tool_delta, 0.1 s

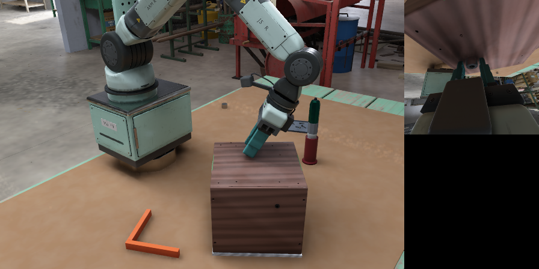R 98 427 781, -47 88 9, -19 0 -98, 36. Camera 634, -2 45 89, 100 4 0

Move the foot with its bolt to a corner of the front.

R501499500500500500464
